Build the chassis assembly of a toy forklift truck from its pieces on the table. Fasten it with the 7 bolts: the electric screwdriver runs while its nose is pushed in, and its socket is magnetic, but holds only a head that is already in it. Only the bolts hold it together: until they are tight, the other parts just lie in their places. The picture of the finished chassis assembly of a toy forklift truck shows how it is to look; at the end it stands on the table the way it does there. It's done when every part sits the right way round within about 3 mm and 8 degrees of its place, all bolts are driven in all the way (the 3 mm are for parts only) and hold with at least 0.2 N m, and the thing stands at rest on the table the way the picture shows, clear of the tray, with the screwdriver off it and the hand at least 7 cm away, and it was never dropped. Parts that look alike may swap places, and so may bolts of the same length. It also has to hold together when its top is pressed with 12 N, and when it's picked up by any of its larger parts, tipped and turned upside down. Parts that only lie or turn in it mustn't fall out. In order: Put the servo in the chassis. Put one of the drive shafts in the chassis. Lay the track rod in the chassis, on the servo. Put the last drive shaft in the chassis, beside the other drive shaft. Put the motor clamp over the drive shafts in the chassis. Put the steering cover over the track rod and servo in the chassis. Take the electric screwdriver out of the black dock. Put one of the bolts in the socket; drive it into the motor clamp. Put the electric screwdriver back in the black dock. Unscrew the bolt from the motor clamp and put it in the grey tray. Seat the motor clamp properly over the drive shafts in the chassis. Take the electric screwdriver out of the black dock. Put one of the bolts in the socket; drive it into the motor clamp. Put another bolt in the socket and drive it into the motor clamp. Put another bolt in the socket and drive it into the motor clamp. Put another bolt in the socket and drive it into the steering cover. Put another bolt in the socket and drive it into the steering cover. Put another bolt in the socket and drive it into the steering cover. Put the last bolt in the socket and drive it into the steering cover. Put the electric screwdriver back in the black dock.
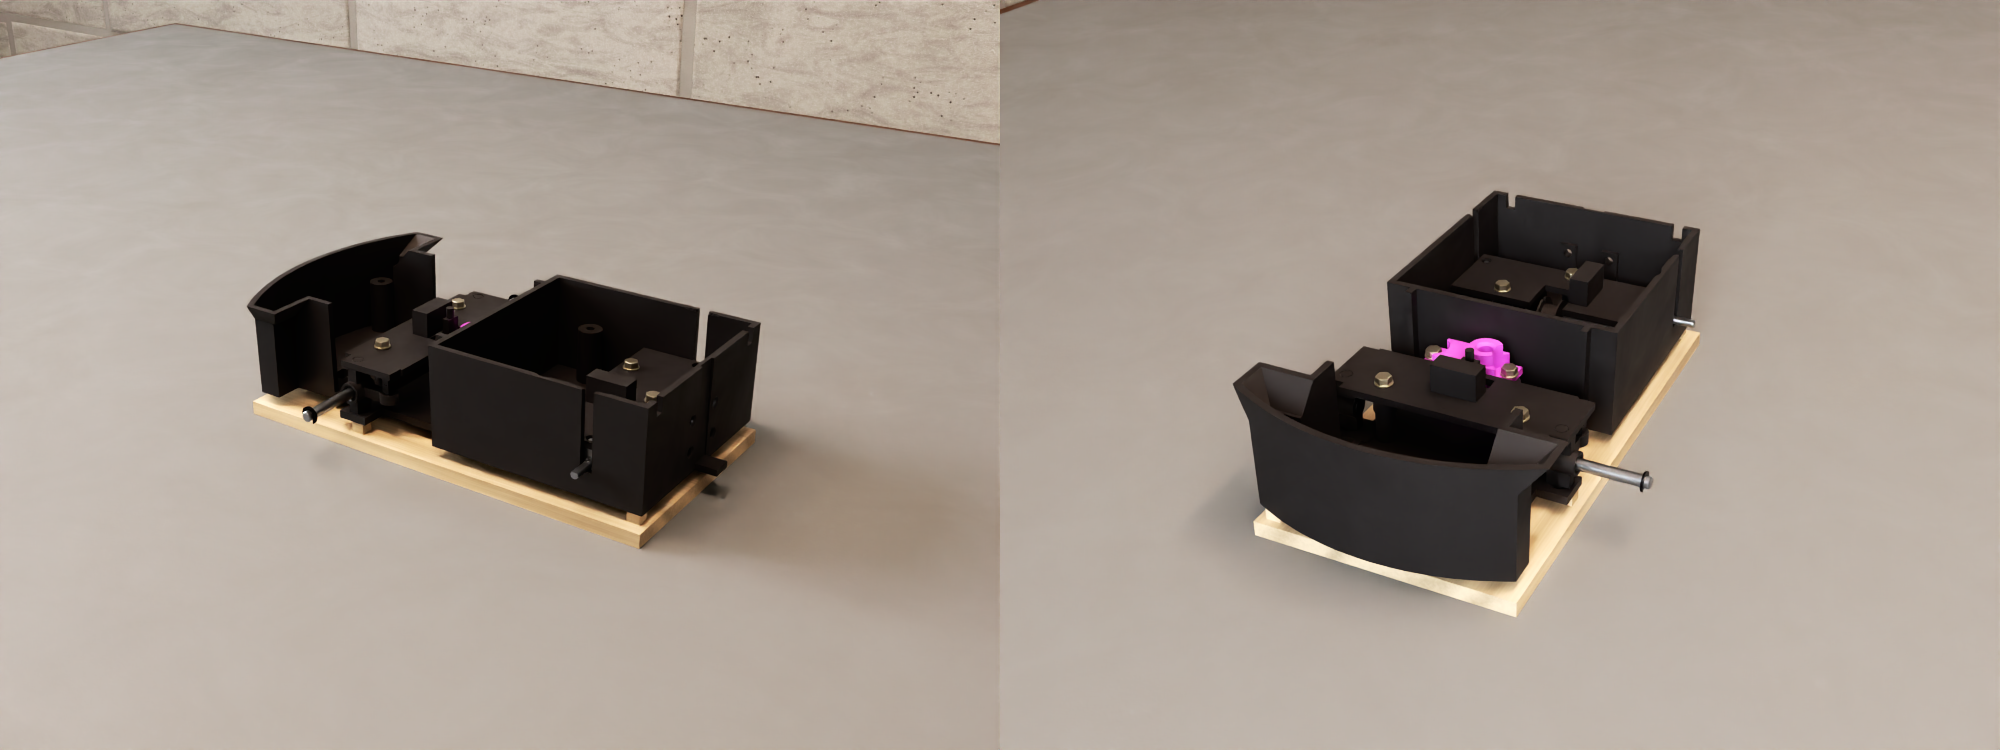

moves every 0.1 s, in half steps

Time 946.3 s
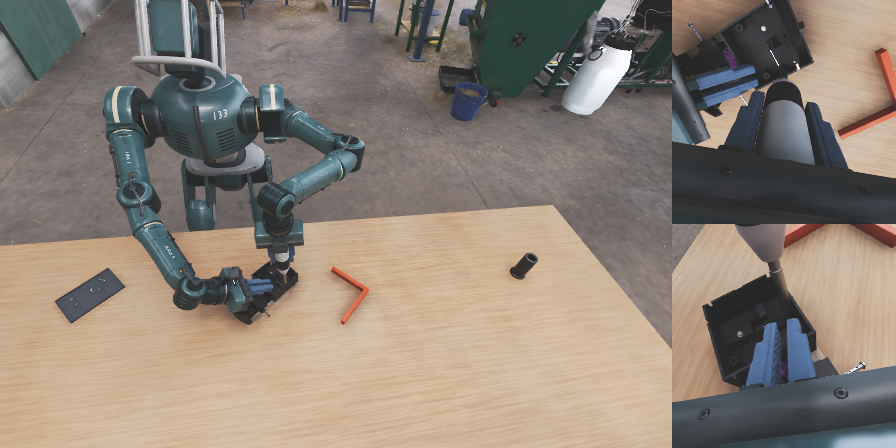C549 R460701364574552543551500414008e374657397 L470676368500600500599500516037e510635430

L500488500
L500482500
L500476500
L500478500
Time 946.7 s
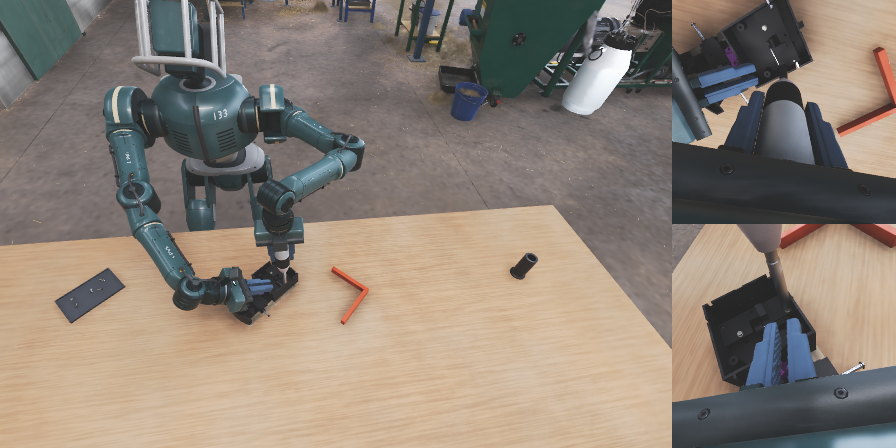C549 R460701363574552543551500414008e374657397 L470673368500600500599500516037e510634430

L500488500
hold
hold
hold
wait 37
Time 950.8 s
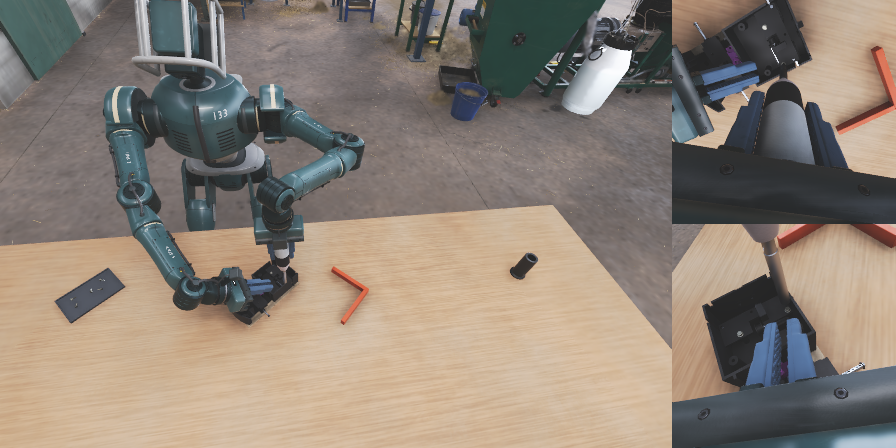C549 R460701363574552543551500414008e374657397 L470672368500600500599500516037e510634430

R497498499 L500494500
R491486496 L500482500
R478474489501502502500 L498466501
R455468487502504508500 L496446500e490462498
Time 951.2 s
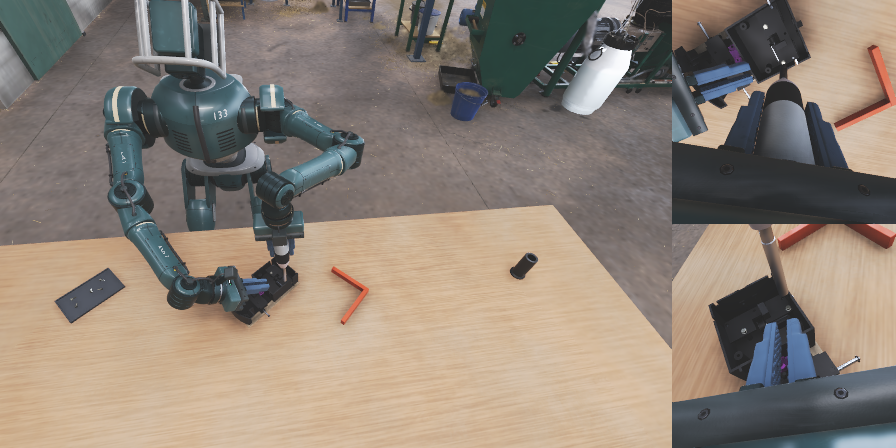C549 R457698362573553543550501413008e370656395 L470667368500600500599500516037e509632430

R432474490506510517500 L488436495e484446495
R417490496510516524500 L463444485
R413504502510518528500 L437466478
R412512505511518530500 L418486472
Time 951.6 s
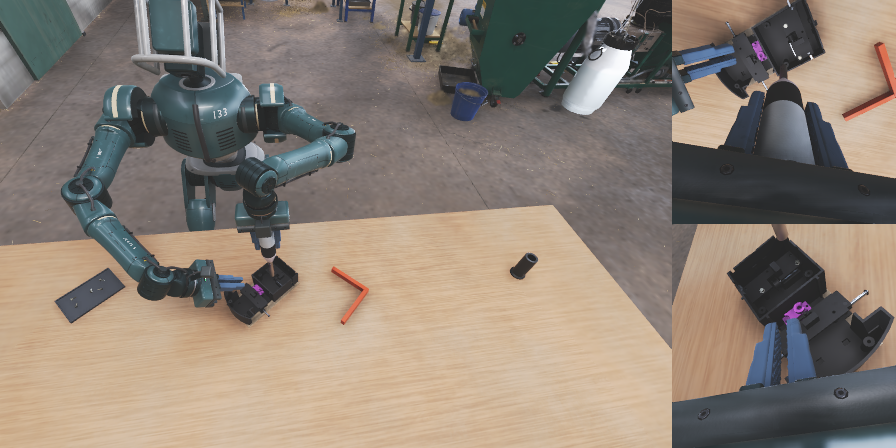C549 R439697361567563538538515409008e349648390 L460658365500600501599500516037e503624426

R411508503511520530500 L409492473
R409508502508520529500 L404496475
R409510502508522529500 L404496475
R411510501508522529500 L406498474
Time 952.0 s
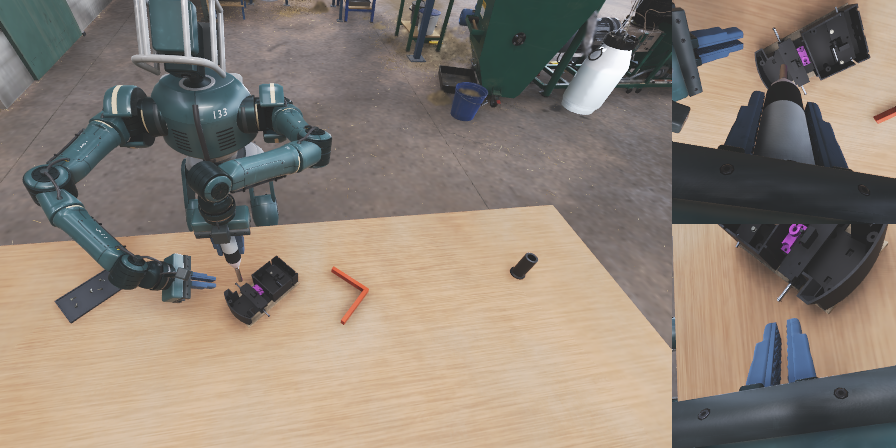C549 R422698362559573533520526406008e333641389 L442658360500600501599500516037e487622417

R412510500508522528500e445458511 L410498474
R412512500505524527500 L418498477
R411512499505526527500 L426496480
R412510500505526527500 L447498485
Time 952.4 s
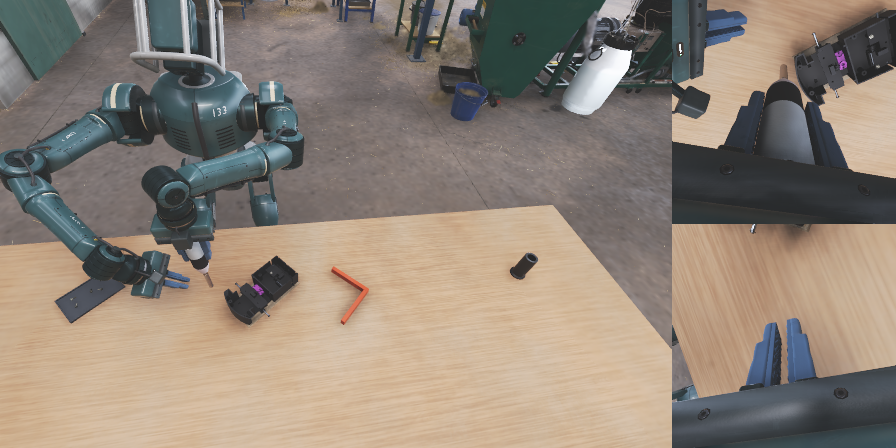C549 R401701362548584526493533406008e321632392 L422657354500600501599500516037e470620411

R411506501505526527500 L465498489
R411506503502526526500e460462523 L484498495
R411508503502528526500
R410508504502528526500e454482528
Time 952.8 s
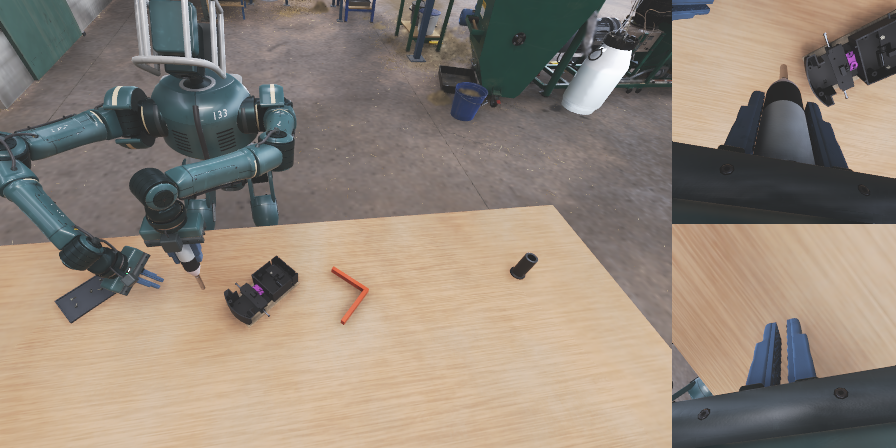C549 R381703363536591519468531411008e311625397 L419658353500600500599500516037e464621411

R410506504499528525500 Le501492502
R411508503499530523500e448502529
R413508502498530522500e446516530
R411512503498530522500e449516531
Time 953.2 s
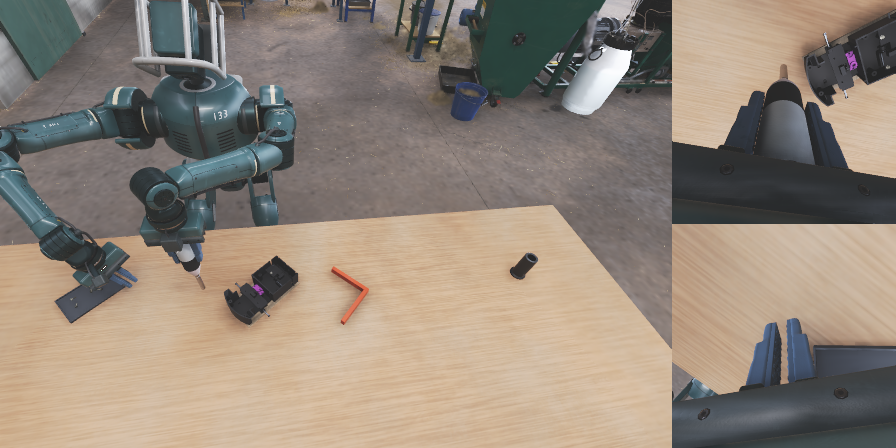C549 R365705363525596512447524419008e299625404 L419658353500600500599500516037e464621411

R411508503496530522505e451512532
R413508502495530521500e452518534
R411510501495530521500
R414508499492530520497e464512534
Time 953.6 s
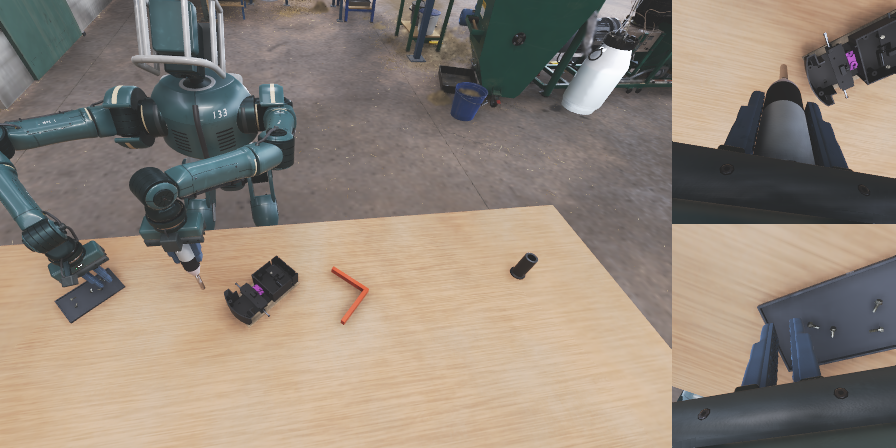C549 R343707364510599504425510435012e289628412 L419658353500600500599500516037e465620411

R421506500492528520500e466518534
R440506502494522514500
R458504501496514509500
R478500500
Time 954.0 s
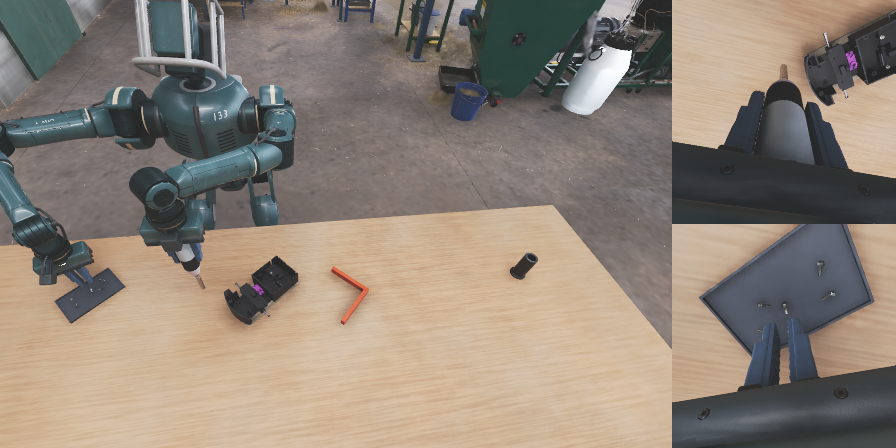C549 R331708364501600499415500447010e283631418 L419657353500600500599500516037e464621411

R493500499501502502500
R500500500
hold
hold
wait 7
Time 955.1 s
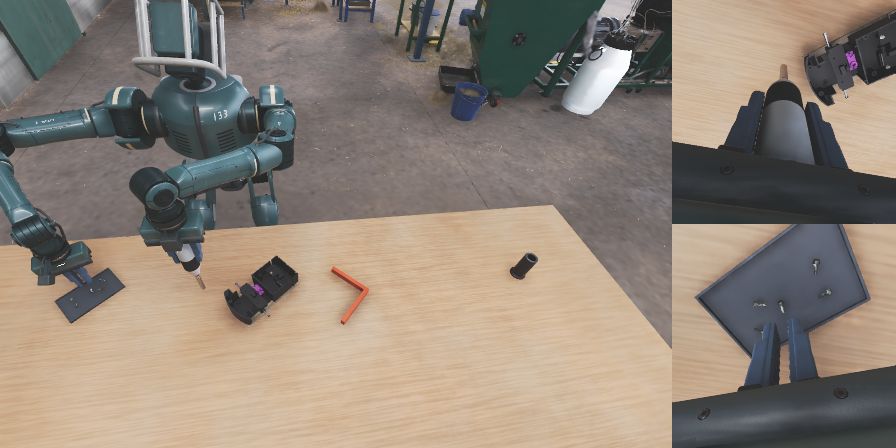C549 R331708364501600499415500447010e283631418 L419658353500600500599500516037e464621411

R500508500
R502522499
R501530497
R501532497
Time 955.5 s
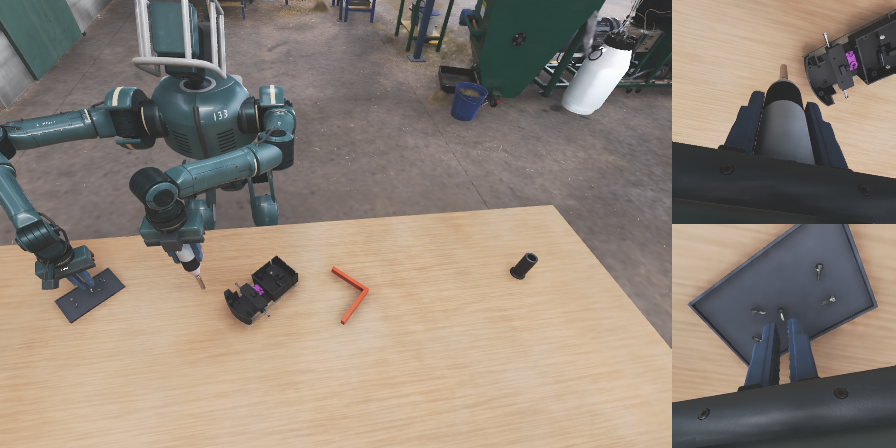C549 R331712363501600499415500447010e284632417 L419658353500600500599500516037e464621411

R500528500
R500518500
R500510500
hold
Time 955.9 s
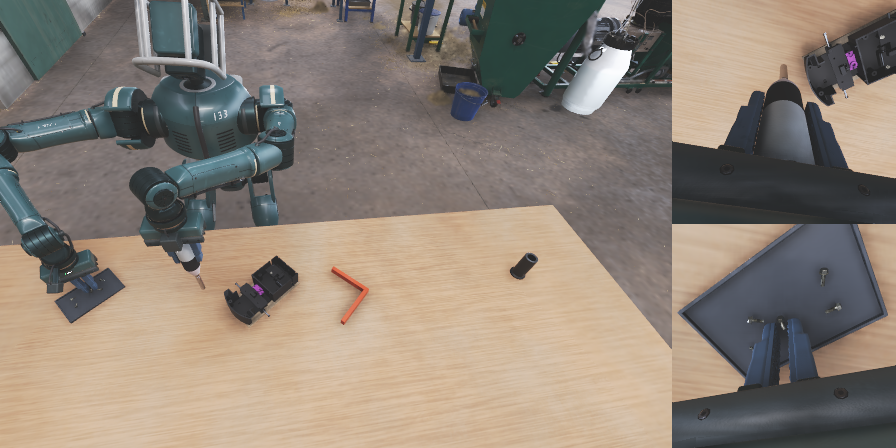C549 R331716363501600499415500447010e284633416 L419658353500600500599500516037e464621411

hold
hold
hold
R500500500500500500490
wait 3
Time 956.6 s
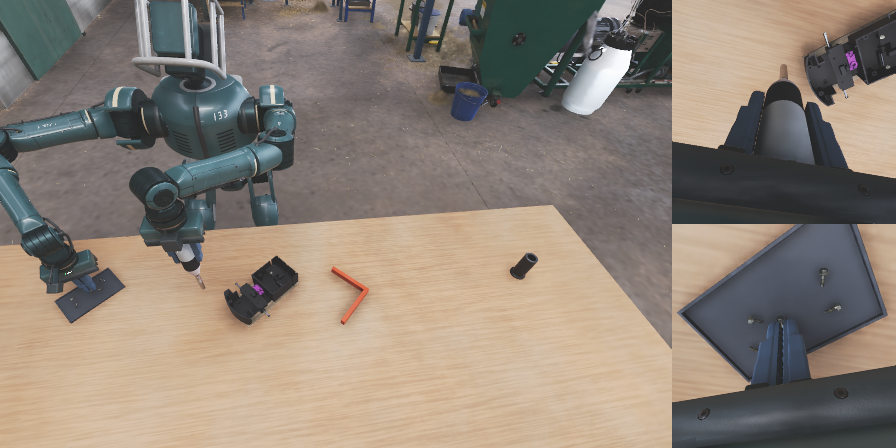C549 R331716363500600499415500447002e284633416 L419658353500600500599500516037e464621411

hold
hold
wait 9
R503490501500498500500
R507476501501496497500
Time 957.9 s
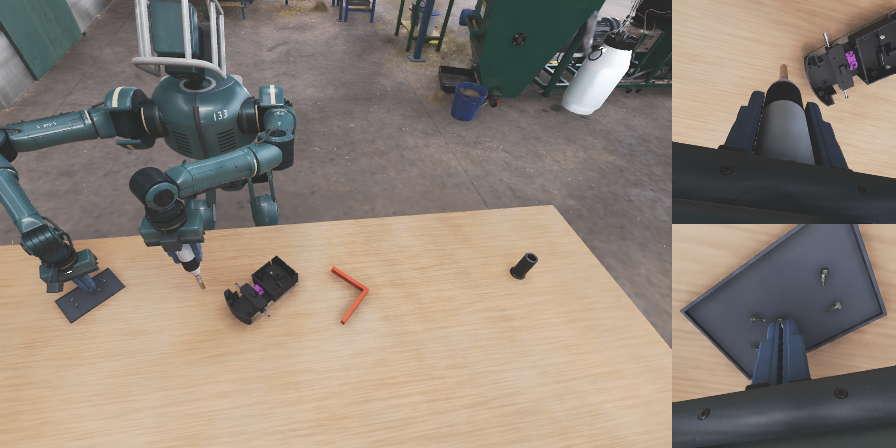C549 R331715363501600500416500446001e284633416 L419658353500600500599500516037e464621411

R523474497502490490500
R545482495503482480500
R558490495505476475500
R560492494505474475500
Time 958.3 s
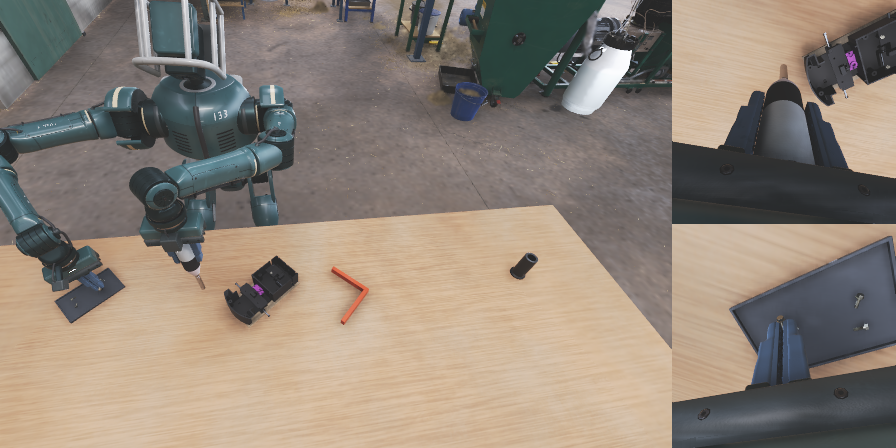C549 R340711362513599503423511437001e285633415 L419658353500600500599500516037e464621411

R560490494504474473500
R559490492504476473500e516506483
R557490493501476472500
R558490495500476473500
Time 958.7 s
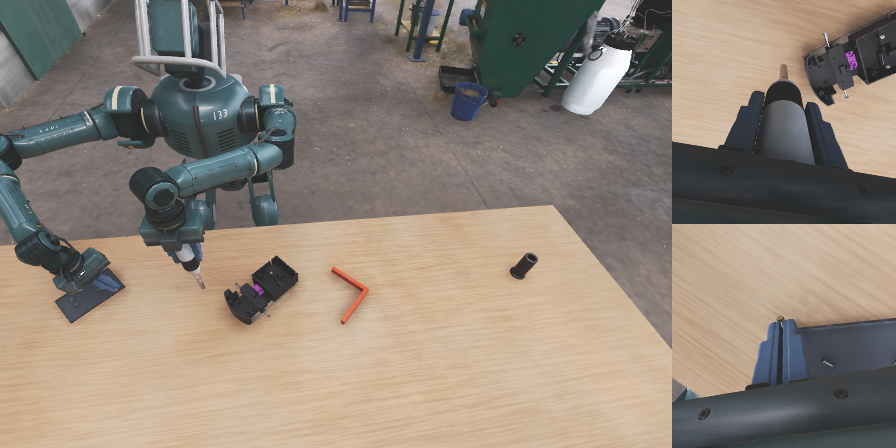C549 R354709361533594510443528423001e289635411 L419658353500600500599500516037e465620411

R556492496500478473500
R557494493499478471500
R559492492496478471500
R559490492496478471500
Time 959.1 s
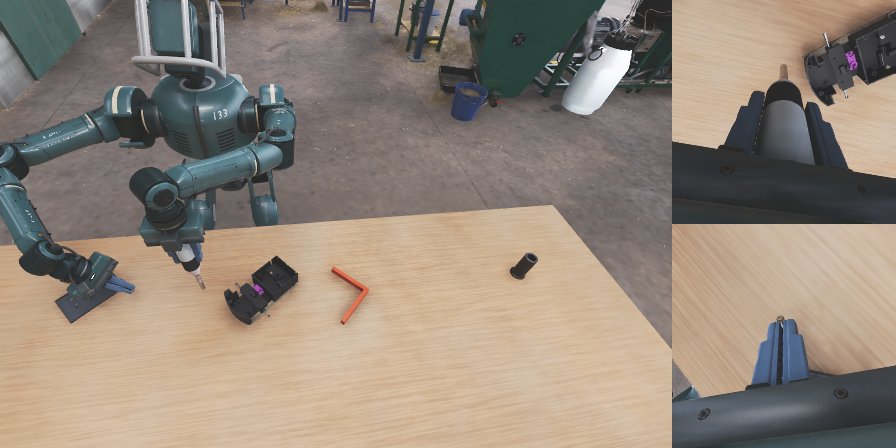C549 R367707359550585515464537414001e292640407 L419658353500600500599500516037e465621411

R559488492496478471500
R557488493493480470500
R557488493493480470500
R557486493493480470500e526522484
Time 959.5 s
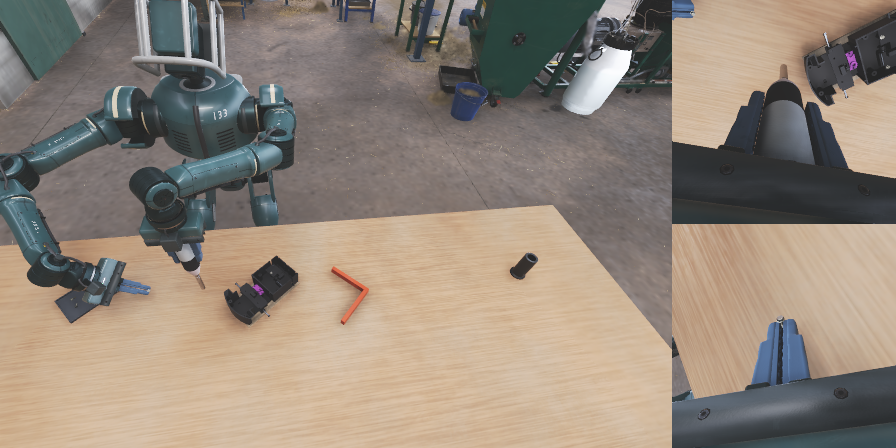C549 R379704357565573521486538409001e297646403 L419657353500600500599500516037e465621411

R557486493491482469500
R557486493489484470500
R555488494491484469500
R555488494490486467500
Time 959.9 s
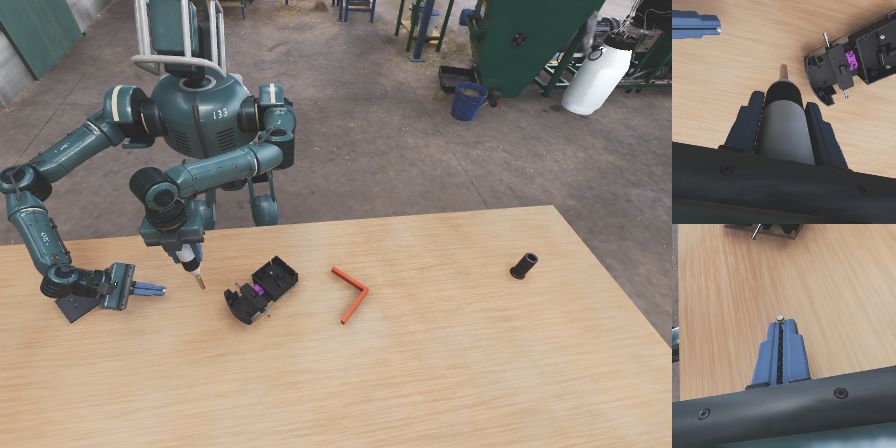C549 R391701356577558525507532406001e303651400 L419658353500600500599500516037e465620411

R555488494488486468500
R554486492486488469500
R556486491486488469500
R555488494488490468500
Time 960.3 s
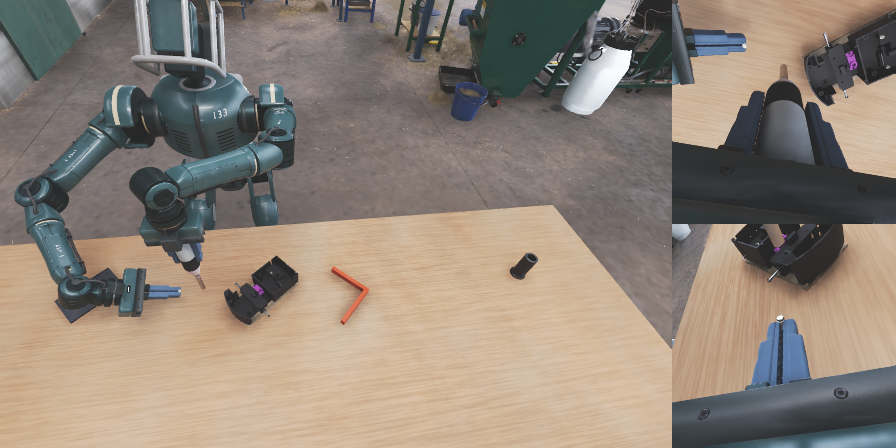C549 R402699354586544528520521404001e311659398 L419658353500600500599500516037e465620411

R555488494488490468500
R554488492485492467500
R550490492487494471500
R542490494490494476500
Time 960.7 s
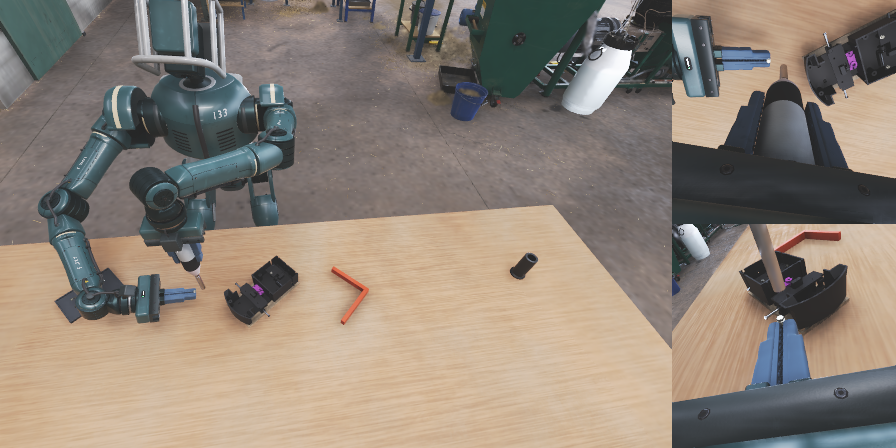C549 R414696352592524530530504405001e321667397 L419658353500600500599500516037e465620411

R528492497492496484500
hold
hold
hold
hold
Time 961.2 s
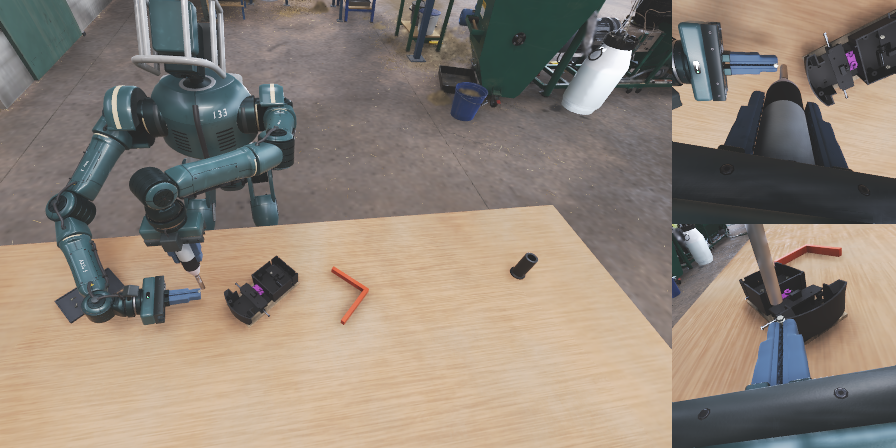C549 R417696352593520531531500405001e325669396 L419658353500600500599500516037e465620411

hold
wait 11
L495498498
L487500496
L484504495
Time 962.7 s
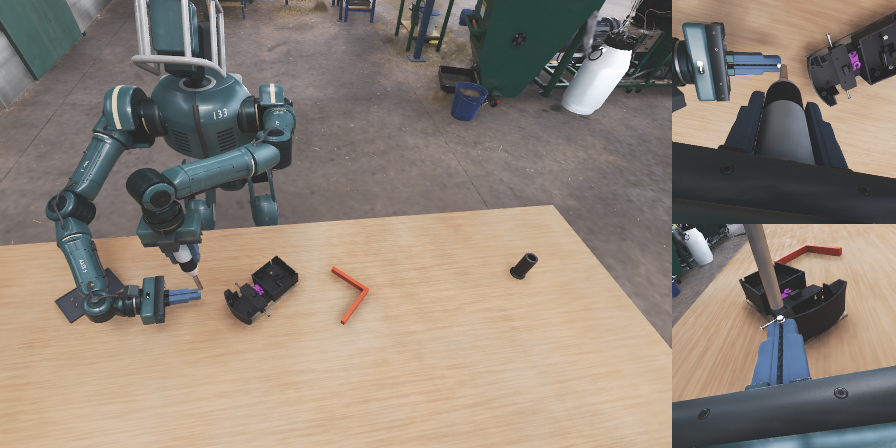C549 R417696352593520531531500405001e325669396 L417658353500600500599500516037e463620411

L488508495
R501498502 L495508498
L497506499
L498504501500478500500
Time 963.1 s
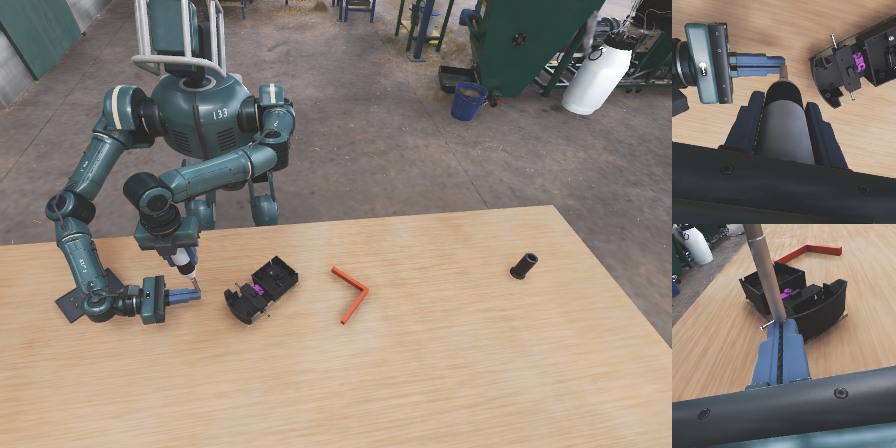C549 R417696352593521531531500405001e325669396 L416660352500600501598500517037e461621410

L497502499498436501500
L497500499498408501500
L497500499498398501500
L498500496500398500500
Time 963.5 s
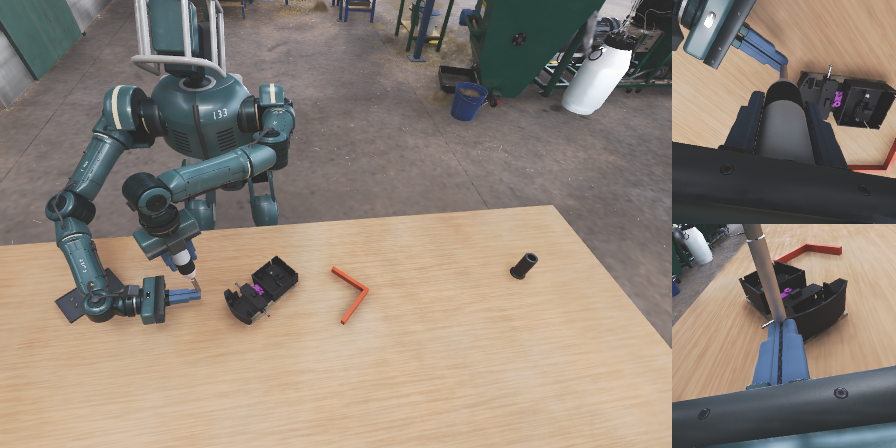C549 R417696352593521531531500405001e325669396 L416660352500600500566499575037e461621410

L498500496500398500500
L499500498498398501500
L497500499498398501500
L499502498498428501500
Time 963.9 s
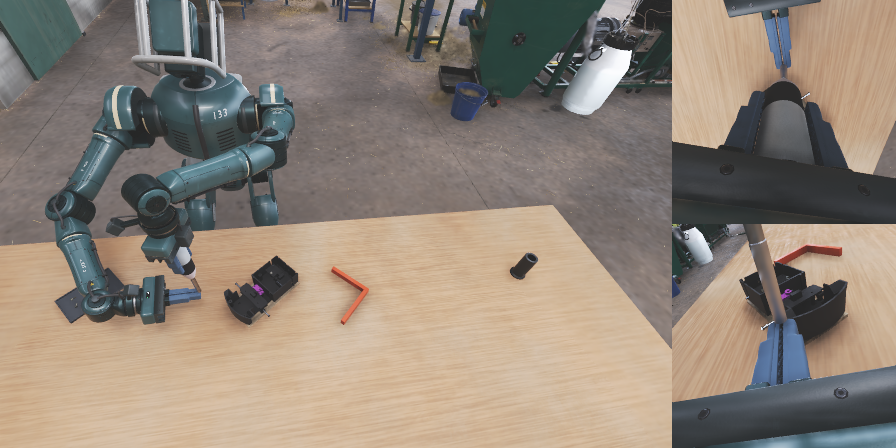C549 R417695352593521531531500405001e325669396 L416660352500600501498499600037e460621410

L497502499498484501500
L500504500498512501500
L500502500500508500500
L499500498500498500500
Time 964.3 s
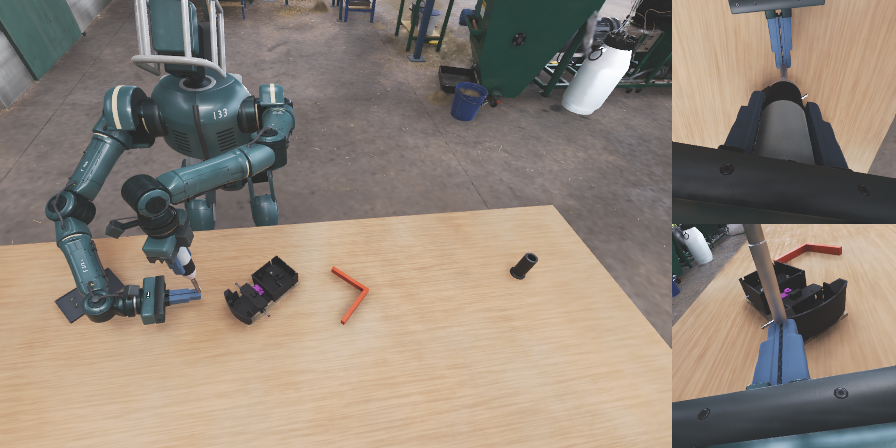C549 R417696352593521531531500405001e325669396 L416660352501600501499499600037e460621410

L499496498
L500496500
hold
R500500500
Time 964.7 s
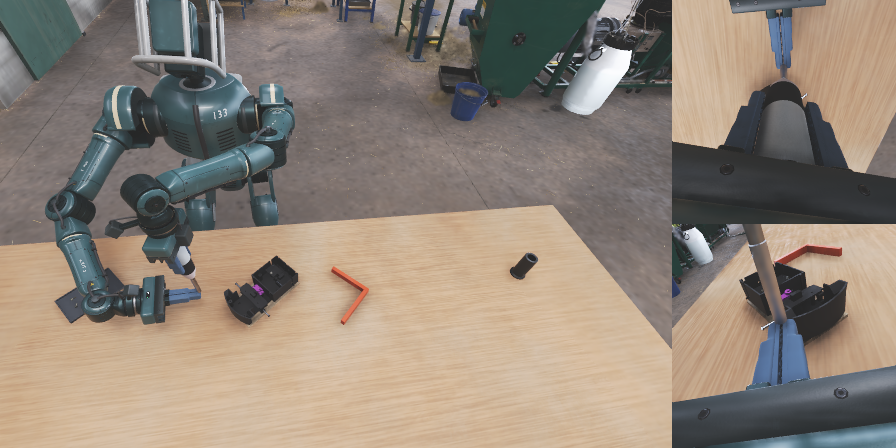C549 R417695352593520531531500405001e325669396 L416660352501600501498499600037e460620410

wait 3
L500496500
L498494501
hold
L498494501
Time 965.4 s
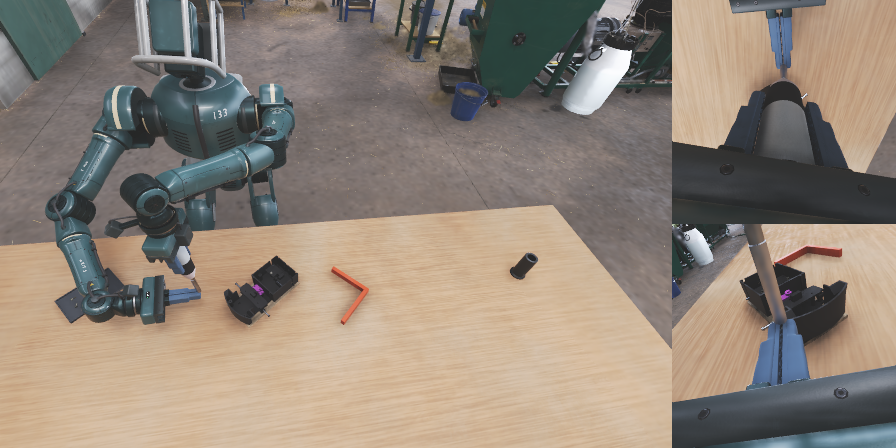C549 R417695352593520531531500405001e325669396 L416660352501600500498500600037e460620410

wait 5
L500498500
R500502500500500500514
R500502500500500500508
hold
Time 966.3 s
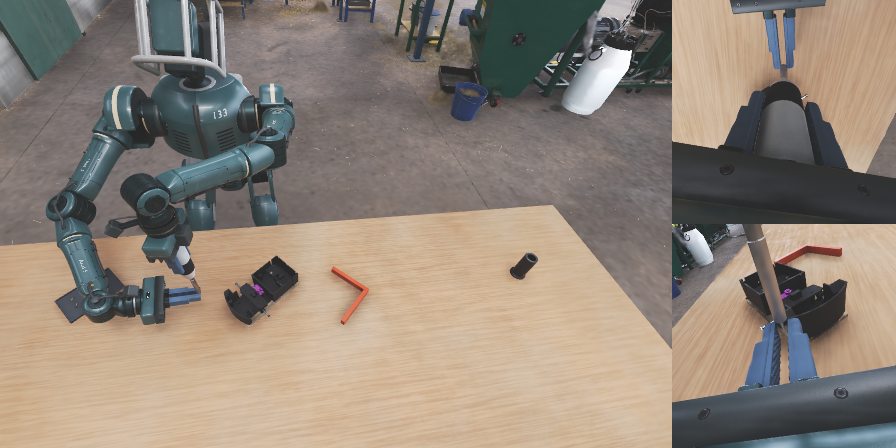C549 R417696352593520531531500405007e325669396 L416660351500600500498500600037e460620410

L500498500
L500492500
L503480501500502500500
L512472505500510500500
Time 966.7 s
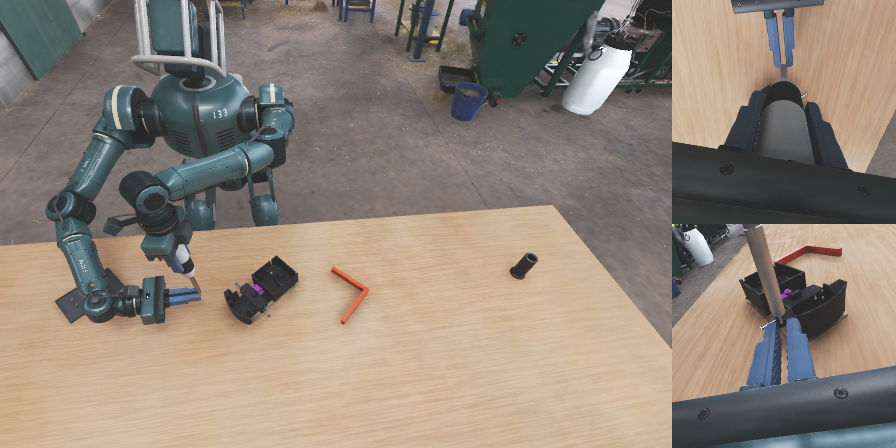C549 R417696352593520531531500405007e325669396 L416657352500600500500500600037e459620411

L528478515500522500500
L542490521500532500500
L547496525500538500500
L545498526500538500500
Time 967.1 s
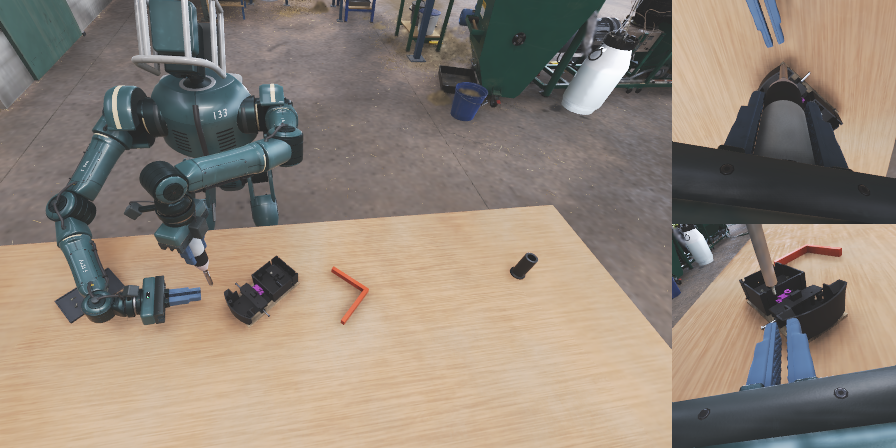C549 R417696352593520531531500405007e325669396 L425656356500600500524500597037e470619412

L543498527502538499500
R505500504 L545498526502538499500
R516502514497500504500 L545498526501538502500
R533504528497500508500e492490497 L545498526501538502500
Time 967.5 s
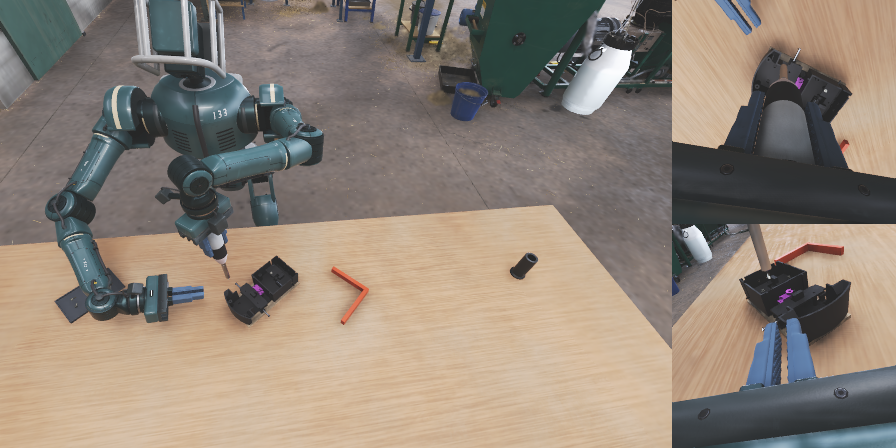C549 R419696354593522531532499405007e325669396 L435656362500600500551500586037e482620415

R550504544497500513500 L543498527500536500500
R563504557495500516500 L545498526500536500500e546500524
R570504565493500517500 L548496527502538499500e546488528
R572504566493500517500 L548496527502538499500e543484532
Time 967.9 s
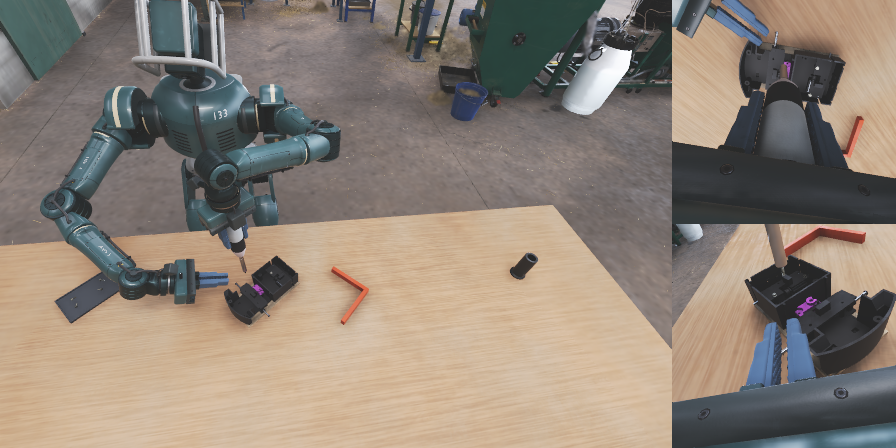C549 R433697367589534530532500405007e325666395 L445656367500600500573500568037e493620420

R575506562493500517500 L544496524500536500500
R575508562496500518500 L546498524500536500500
R573506563496500518500 L546498524500538500500
R567506564493500517500 L547498525500538500500
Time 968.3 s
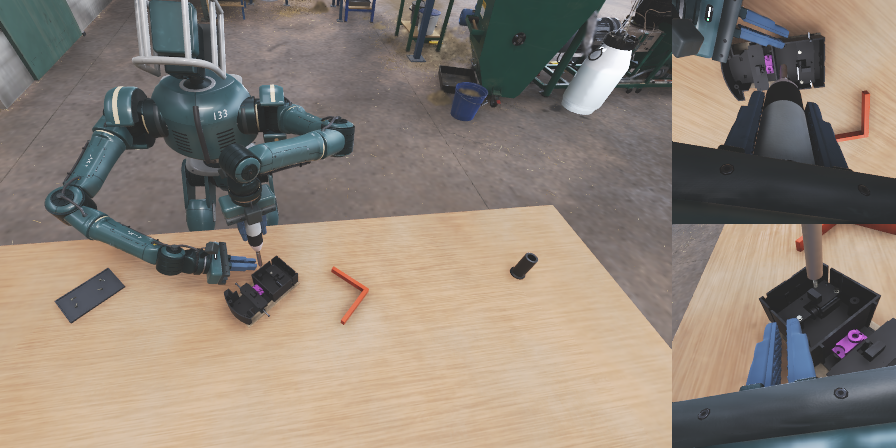C549 R450699380584547528532500405007e333659391 L454656372500600500589500545037e502620426

R557506554494500514500 L547496525500538500500
R542508537497500511500e544466493 L547498525500536500500
R524514519 L544506524499536498500
R510514506 L535516520499530498500
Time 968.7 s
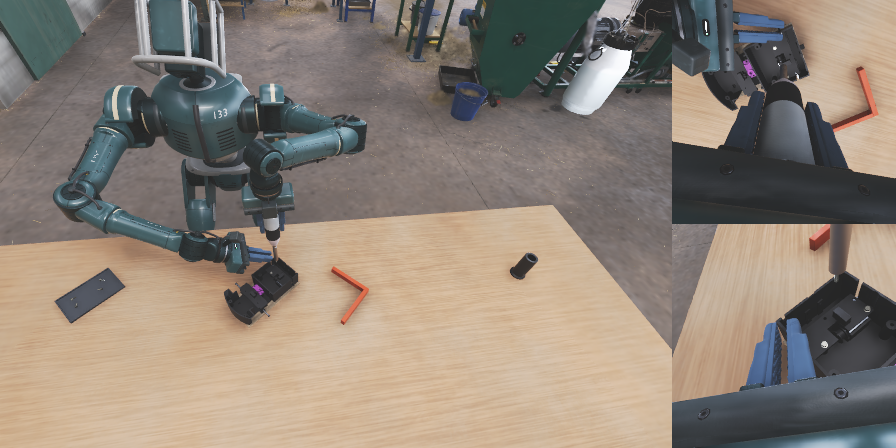C549 R457701387581552527532500405007e342653390 L464657378500600499598500519037e510622433

R500510500 L519532510502516499500
L506544503
L500550500
L498548501
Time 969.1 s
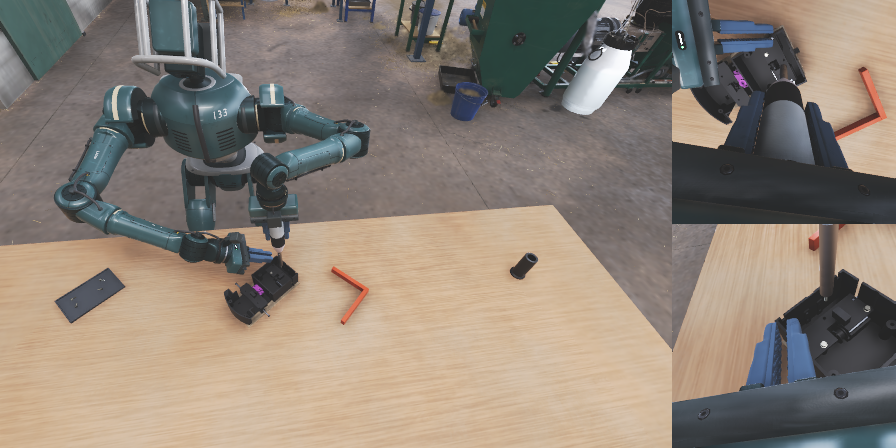C549 R458701387581552527532500405007e342653390 L466667379500600500599500515037e513627435

L498540501
L500528500
L500512500
hold
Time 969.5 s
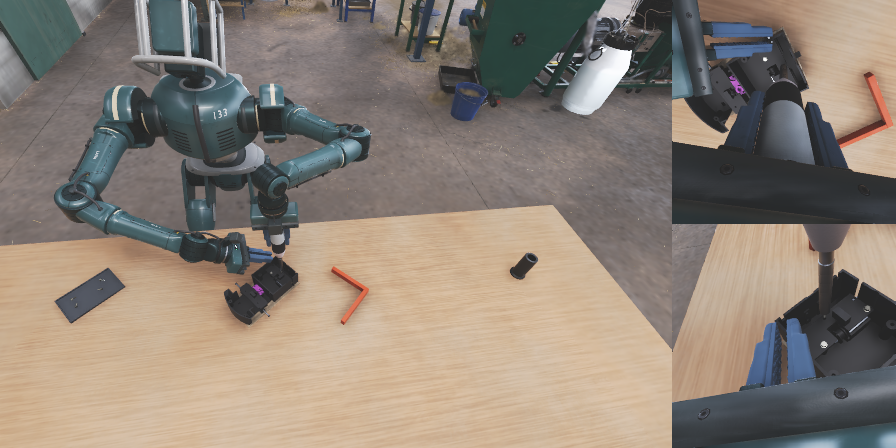C549 R458701387581552527532500405007e342653390 L466672379500600500599500515037e514630435

hold
L500498500
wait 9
L500500500
L502504499
L502506499
L502504499
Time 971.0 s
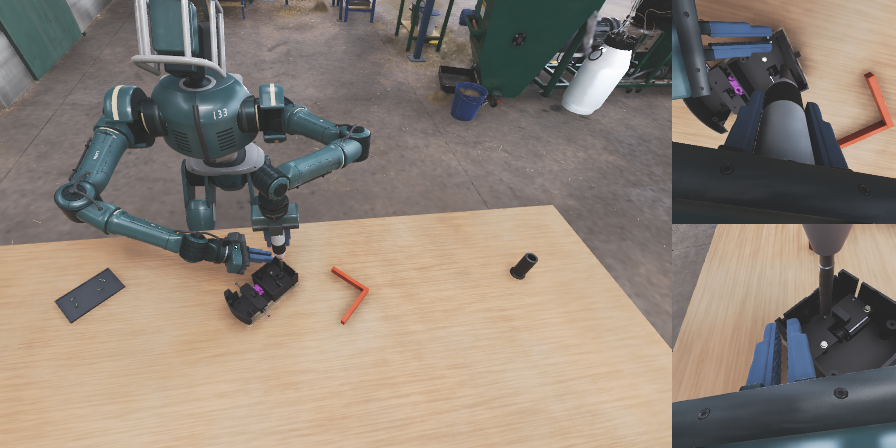C549 R458701387581552527532500405007e342654390 L466673379500600500599500515037e514630435

L500504500
L500506500
L499506498
L499504498
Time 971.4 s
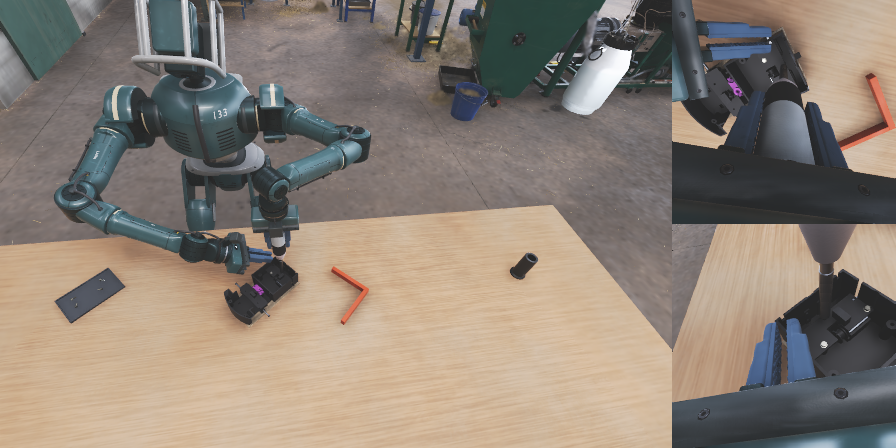C549 R458701387581552527532500405007e342654390 L466675379500600500599500515037e514631435

hold
R500500500500500500500 L500498500
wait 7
L500502500
L500504500
L500508500
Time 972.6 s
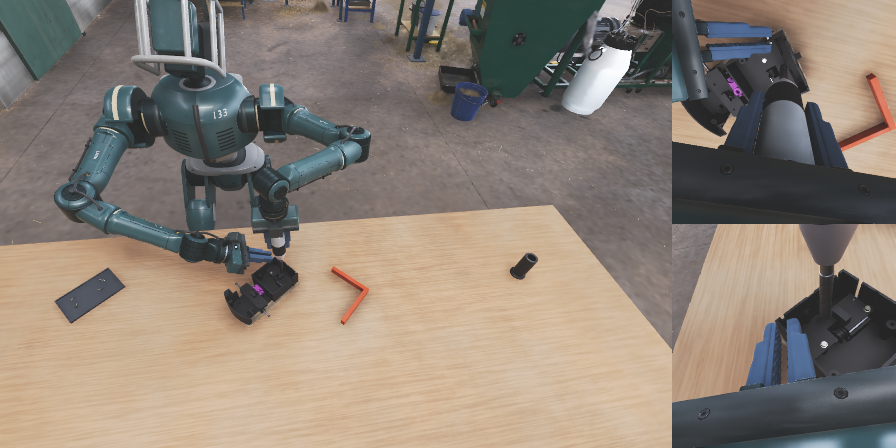C549 R458701387581552527532500405007e342653390 L466675379500600500599500515037e514631435

hold
hold
L500506500
hold
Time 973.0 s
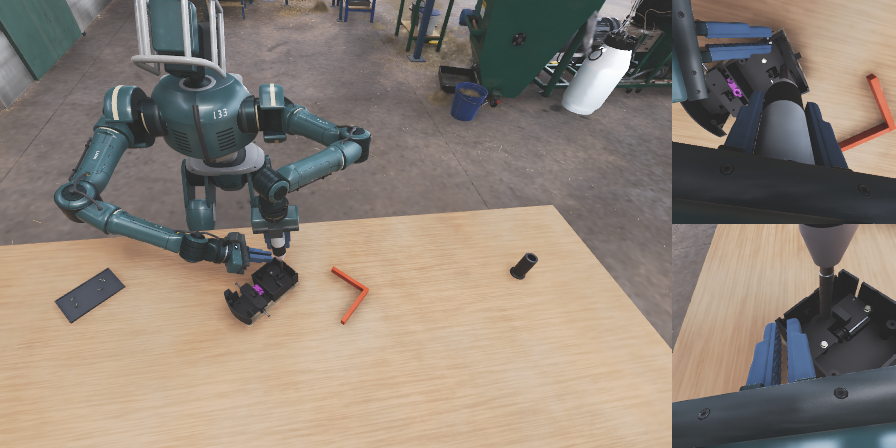C549 R458701387581552527532500405007e342654390 L466675379500600500599500515037e514631435

L500508500
hold
hold
hold
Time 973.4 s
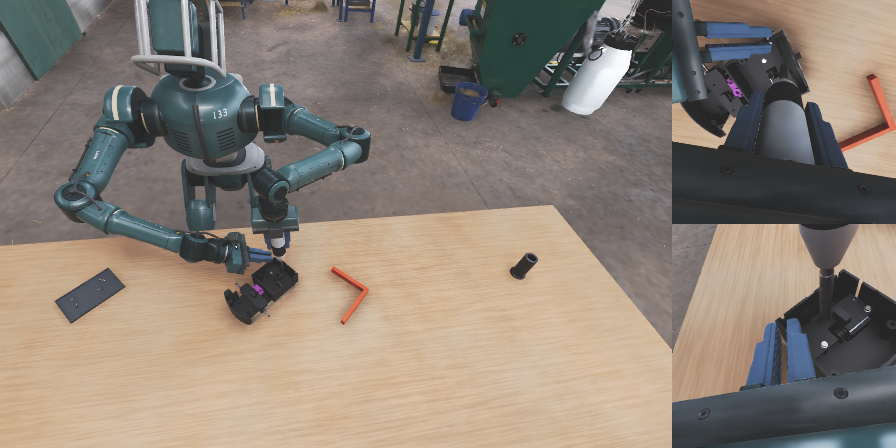C549 R458701387581552527532500405007e342654390 L466676379500600500599500515037e514631435

hold
hold
L500508500
hold
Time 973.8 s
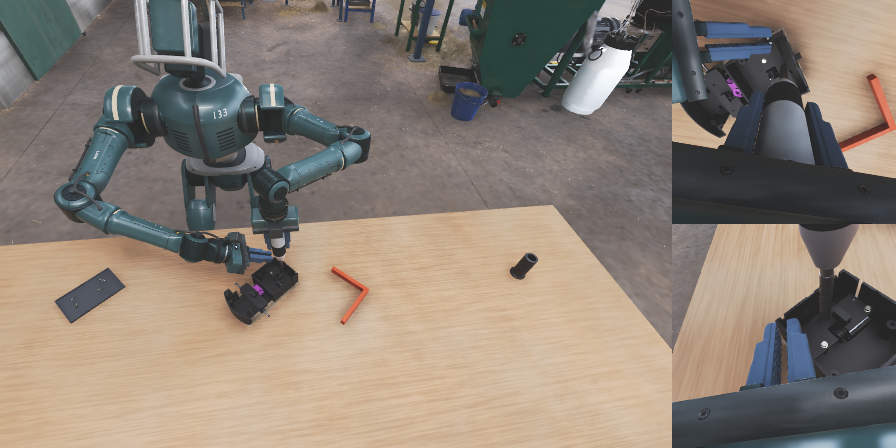C549 R458701387581552527532500405007e342654390 L466676379500600500599499515037e514632435

hold
hold
hold
hold
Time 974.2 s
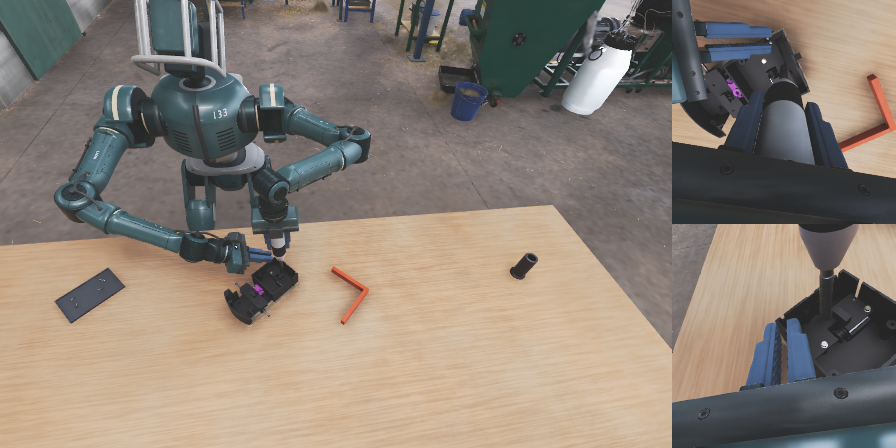C549 R458701387581552527532500405007e342654390 L466676379500600500599499515037e514632435

hold
hold
hold
Le498554492
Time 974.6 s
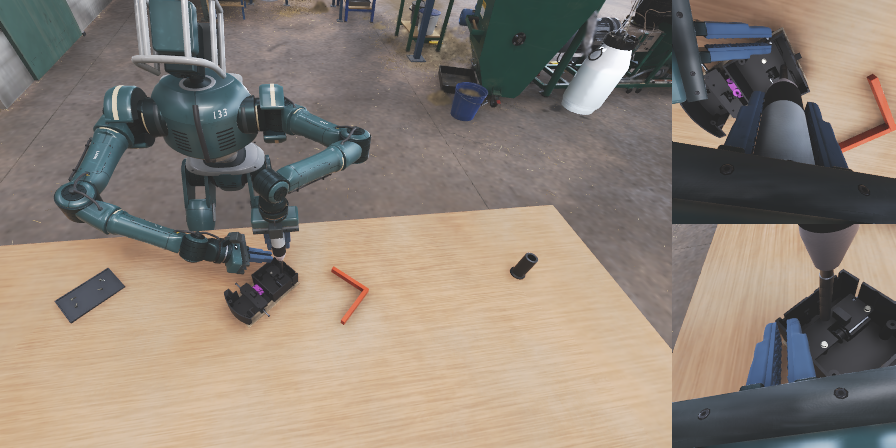C549 R458701387581552527532500405007e342654390 L466676379501600500599499515037e514632435

hold
L502508499
hold
hold
